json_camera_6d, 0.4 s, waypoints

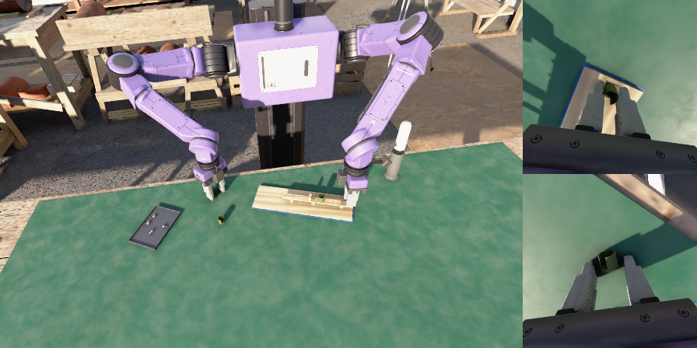R -153 59 1069, 6 72 69, 68 -53 50, 38. L 269 77 968, 7 73 68, 2 68 -73, 20. Base. Camera 779, -7 -73 -68
{"right": {"position": [-0.153, 0.059, 1.069], "rotation": [-0.728, -0.439, 0.527, 0.683, -0.535, 0.497], "gripper": 0.038}, "left": {"position": [0.269, 0.077, 0.968], "rotation": [0.997, -0.066, -0.028, 0.025, 0.685, -0.728], "gripper": 0.020}, "base": [0.000, 0.000, 0.000]}

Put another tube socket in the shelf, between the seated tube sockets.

{"right": {"position": [-0.152, 0.059, 1.069], "rotation": [-0.727, -0.434, 0.532, 0.684, -0.531, 0.501], "gripper": 0.015}, "left": {"position": [0.269, 0.077, 0.969], "rotation": [0.997, -0.066, -0.028, 0.025, 0.685, -0.728], "gripper": 0.015}, "base": [0.000, 0.000, 0.000]}
